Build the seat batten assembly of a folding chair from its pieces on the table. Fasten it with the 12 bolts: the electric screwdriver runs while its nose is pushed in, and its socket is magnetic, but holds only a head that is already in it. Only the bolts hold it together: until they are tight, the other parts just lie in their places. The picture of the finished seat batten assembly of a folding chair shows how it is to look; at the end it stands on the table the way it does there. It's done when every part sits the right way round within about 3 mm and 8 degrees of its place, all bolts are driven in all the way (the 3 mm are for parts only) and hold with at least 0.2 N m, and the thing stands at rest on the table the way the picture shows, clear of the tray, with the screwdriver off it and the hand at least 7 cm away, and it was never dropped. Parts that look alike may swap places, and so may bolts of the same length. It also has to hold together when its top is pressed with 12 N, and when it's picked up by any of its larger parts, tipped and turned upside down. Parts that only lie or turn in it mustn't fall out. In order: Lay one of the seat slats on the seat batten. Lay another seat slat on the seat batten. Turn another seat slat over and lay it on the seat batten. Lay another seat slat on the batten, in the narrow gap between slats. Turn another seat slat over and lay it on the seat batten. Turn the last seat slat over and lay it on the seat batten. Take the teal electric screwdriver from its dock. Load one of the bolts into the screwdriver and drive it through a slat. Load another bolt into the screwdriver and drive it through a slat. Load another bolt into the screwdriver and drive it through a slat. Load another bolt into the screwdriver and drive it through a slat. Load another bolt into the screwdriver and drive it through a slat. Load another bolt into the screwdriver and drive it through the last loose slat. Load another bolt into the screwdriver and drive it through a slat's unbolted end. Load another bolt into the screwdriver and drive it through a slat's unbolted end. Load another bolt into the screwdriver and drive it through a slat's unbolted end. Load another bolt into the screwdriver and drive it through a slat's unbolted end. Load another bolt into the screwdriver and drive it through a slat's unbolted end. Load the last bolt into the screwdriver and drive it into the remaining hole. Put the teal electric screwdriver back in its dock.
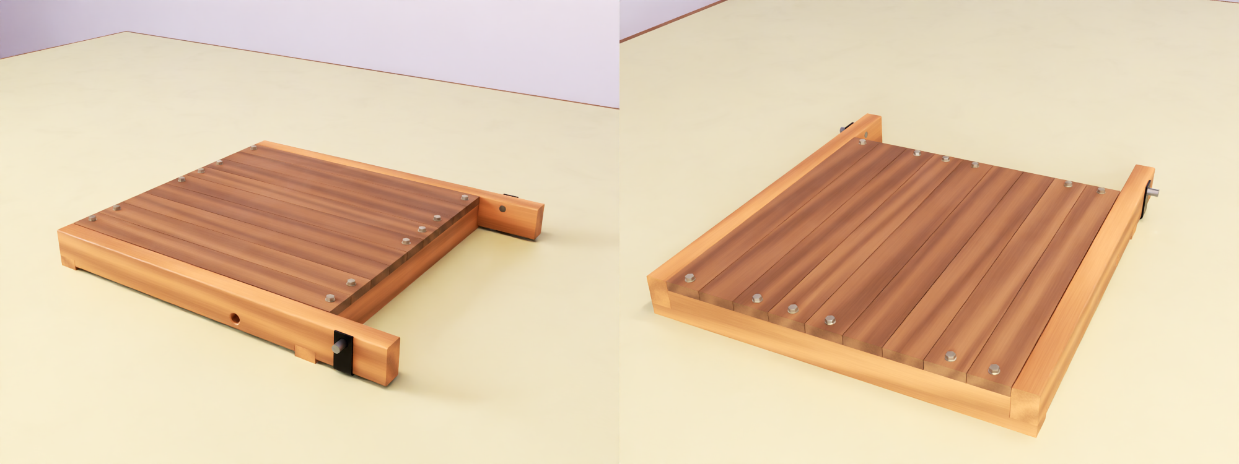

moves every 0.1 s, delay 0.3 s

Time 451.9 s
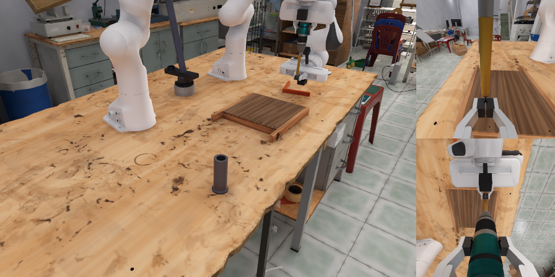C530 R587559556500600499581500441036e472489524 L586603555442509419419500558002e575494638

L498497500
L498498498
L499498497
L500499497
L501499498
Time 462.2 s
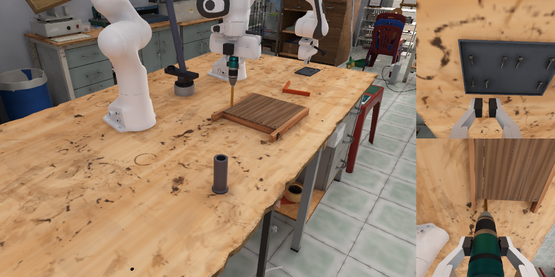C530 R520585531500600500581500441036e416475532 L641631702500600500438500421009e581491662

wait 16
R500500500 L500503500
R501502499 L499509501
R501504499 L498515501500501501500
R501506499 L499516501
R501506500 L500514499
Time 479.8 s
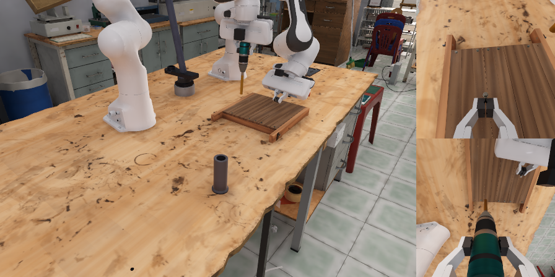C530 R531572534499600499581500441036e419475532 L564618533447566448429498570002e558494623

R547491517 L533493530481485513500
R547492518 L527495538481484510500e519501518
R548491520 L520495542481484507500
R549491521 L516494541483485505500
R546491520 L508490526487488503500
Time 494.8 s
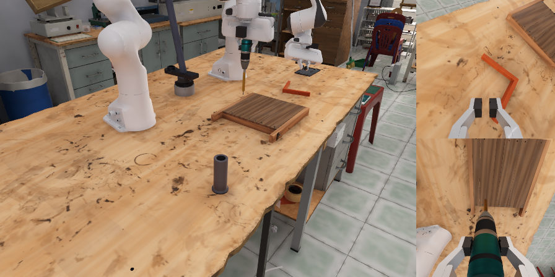C530 R528572539500600500581500442036e418475533 L615616627497573431405477479010e557479662

R495522499 L525506551519489503500
R498517500 L523507553520489503500
R499510500 L521508553520489503500
L520509553520489503500
L520507550519490502500
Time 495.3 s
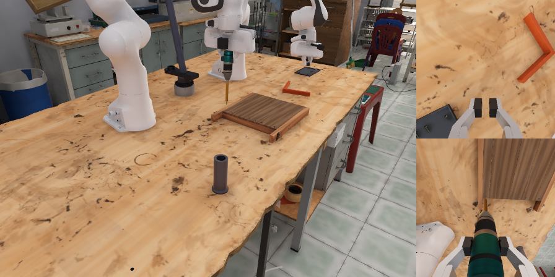C530 R515582535500600500581500441036e408477534 L627619654502591459413481454010e559479664

L521505546518490502500
L518510536515492502500
L513518522510495501500
L508521510505498500500
L504517503
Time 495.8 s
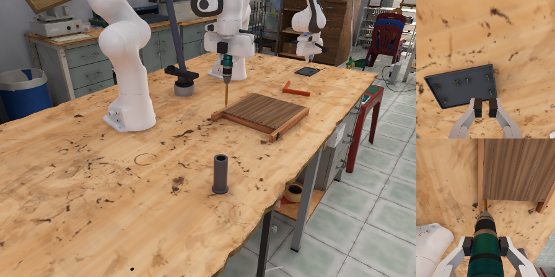C530 R514584535500600500581500442036e410476533 L637622680501600491425495435010e568483663

L502511500
hold
hold
hold
hold
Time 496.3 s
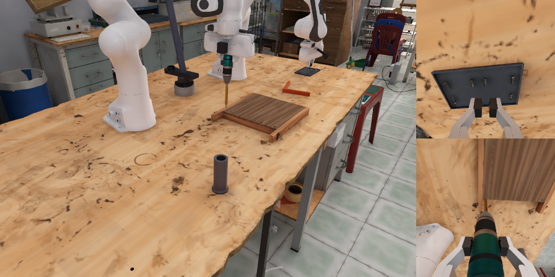C530 R514584535500600500581500442036e410476533 L641631686499600500428500431010e578489660

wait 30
L500501500
R500501500 L500506501
R501503500 L500512501500501500500
R501505500 L499516501
R501506500 L499515500
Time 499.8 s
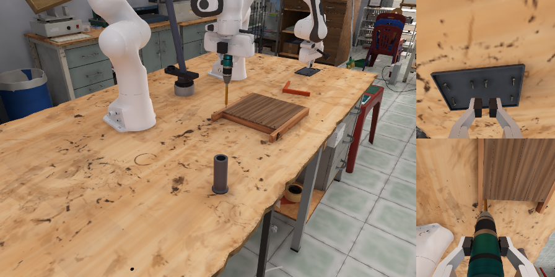C530 R514584535500600500581500441036e410476533 L641631686500600500428500431010e578490660

R500506500 L499511500
R500505500 L500506500
R500503501 L500503500
hold
R500500500
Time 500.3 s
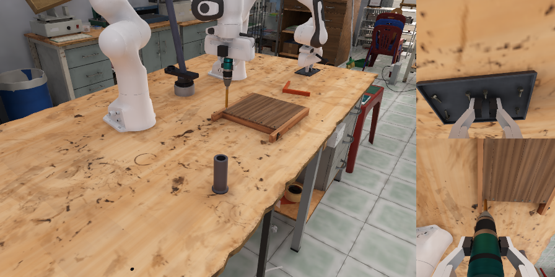C530 R515588535500600500581500442036e413476533 L640638687500600500427500431010e583494661

R499500500
R499500499
R500499497
R502499497
R503499499
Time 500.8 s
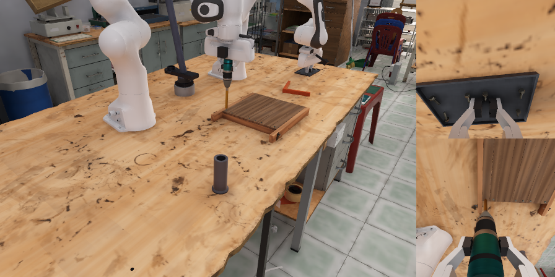C530 R515589535500600499581500442036e414476533 L640638687500600500427500432010e584494661

R502500502
R500500503
R499501501
R499501499
R499502499
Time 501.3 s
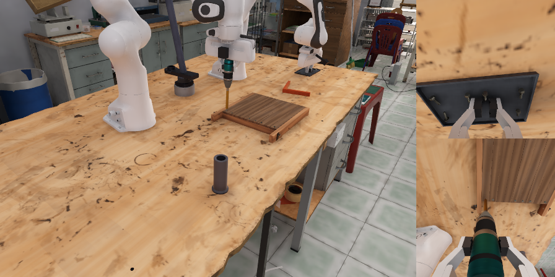C530 R515589535499600500581501441036e415475533 L640638687500600500427500432010e584494661

hold
R500500501
hold
hold
hold
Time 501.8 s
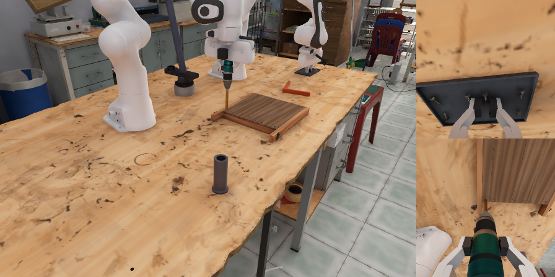C530 R515590535500600500581500441036e415475533 L640638687500600500427500432010e584494661

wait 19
L501500500
L501500499
L501500499
hold
hold
hold
hold
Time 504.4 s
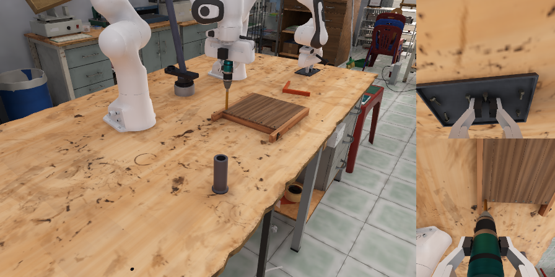C530 R515590535500600500581500442036e415475533 L641638686500600500427500431010e584494661

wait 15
L500500500500500500497
hold
hold
L500500500500500500497
hold
hold
hold
hold
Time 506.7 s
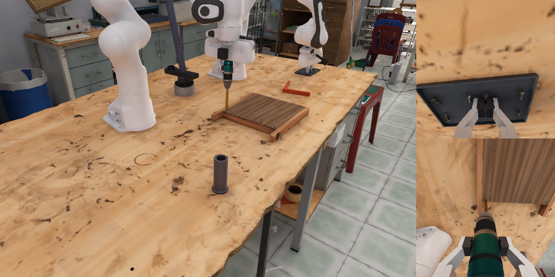C530 R515590535500600500581500442036e415475533 L641638686500600500427500432002e584494661

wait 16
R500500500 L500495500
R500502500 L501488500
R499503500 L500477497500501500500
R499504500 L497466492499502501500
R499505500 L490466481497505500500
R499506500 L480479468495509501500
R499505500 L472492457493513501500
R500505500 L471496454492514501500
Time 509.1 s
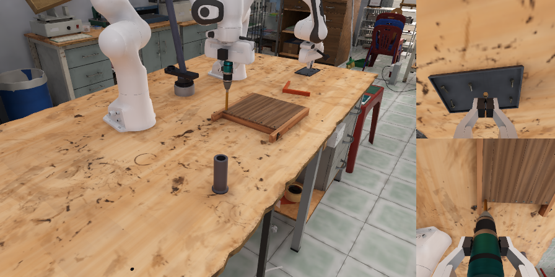C530 R515590535500600499581500442036e415475533 L640629685500600500426500433002e577489660

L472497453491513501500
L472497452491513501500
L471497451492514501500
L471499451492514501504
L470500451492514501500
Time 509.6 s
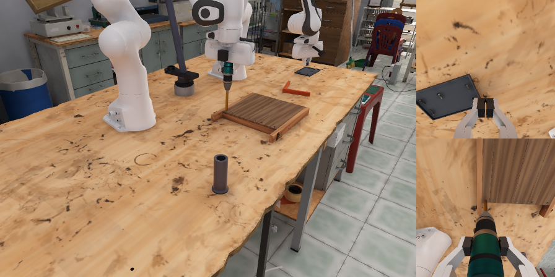C530 R515591535499600499581500442036e417475532 L628623665498599488414492450002e563481661

R499504500 L469500451491513501500
L469499452491513501500
R500505500 L470499453491514501500
L472498453492514501500
L472498454492513501500
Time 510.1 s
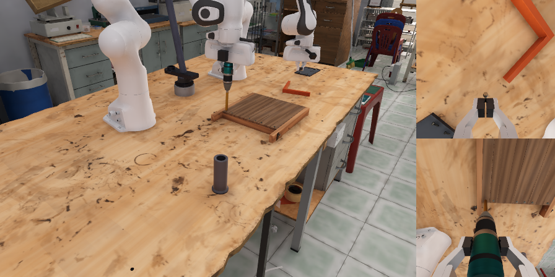C530 R515591535499600499581500442036e417475532 L613622639493597475404486474002e555478659

R499505500 L472497454492513501500
L473497454491514501500
R499505500 L474498453491514501500
L473499454491514501500
L472499454492513500500
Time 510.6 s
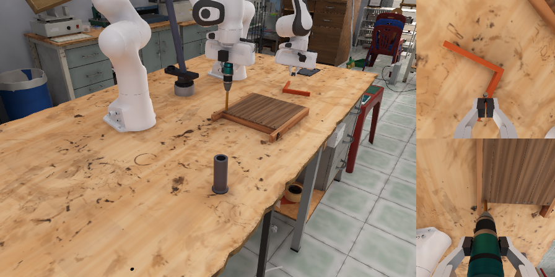C530 R515592535499600499581500442036e417475532 L598621615485592464401484499002e550478654

R499505500 L472498452492513500500
L471498452492513501500
R499505500 L470497452492514501500
L470497453491514500500
R500505500 L469499454491513500500
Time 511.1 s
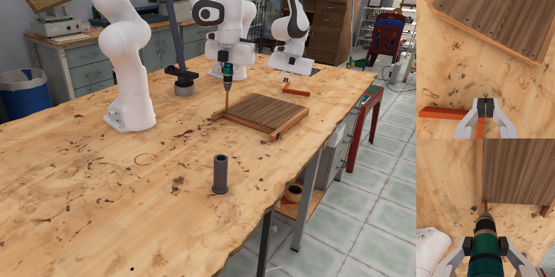C530 R515592535499600499581500442036e417475532 L583620591475586456405485526002e549479647

L469500454491513501500
R499505500 L471500452492513501500
L472499451492513501500
L473498452492513500500
L475501457492512500500
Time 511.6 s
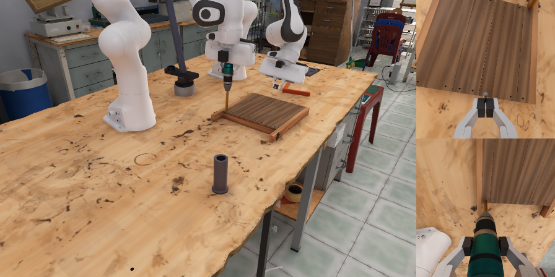C530 R515592535499600499581501442036e418475532 L568620566462579451414490551002e550482638

L479506463493510500500
R499505500 L485513474495507500500
L493518488497503500500
L500519498
R499505500 L502515502
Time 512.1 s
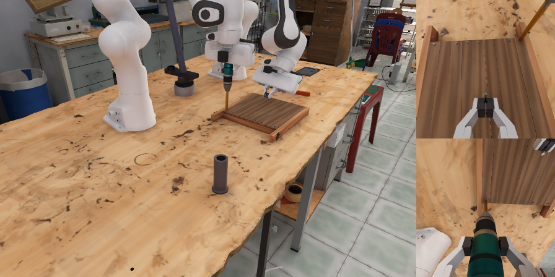C530 R515592535499600499581500442036e417475532 L554620543451572451428498570002e554489627

L503509501
R499506500 L502506501
L502504500
L501504501
L501503500
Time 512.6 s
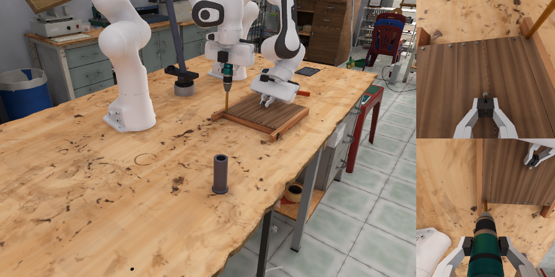C530 R515593535499600499581500441036e418475532 L552628540449571451430500572002e557495621

L500503500
L500503500
L500503500
L500504500
hold
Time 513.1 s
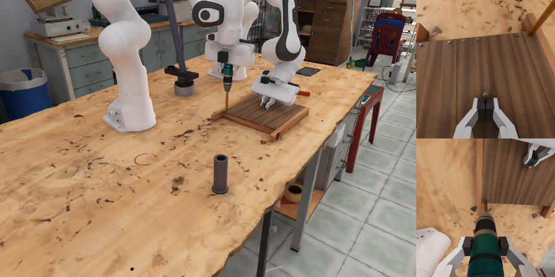C530 R515593535499600499581500442036e418475532 L553629540449571451430500571002e558496620

hold
hold
hold
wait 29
R499504500
R499499499
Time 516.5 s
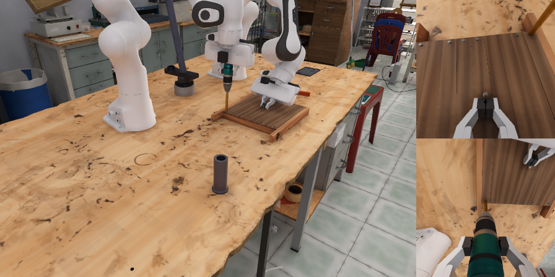C530 R515593535499600499581500442036e418475532 L553630540449571451430500572002e558496620

R499493499
R500486500
R501477501 L500503500
R504463502 L500496500
R508456504 L500488501
R523461508 L501474505499500501500
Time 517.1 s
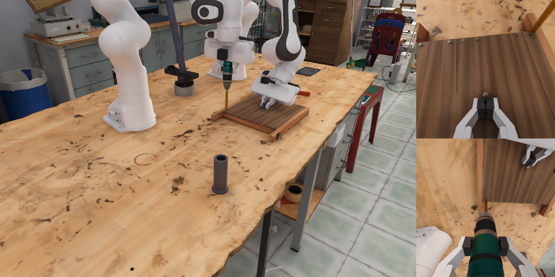C530 R515589535500600500581500441036e415475533 L553630540449571451430500572002e558496620

R538472513 L504468512498500502500
R548482515 L510475526495499505500
R552486516 L515487539492498508500
R552489515 L519494546488496511500
R552490514 L521494544486496513500
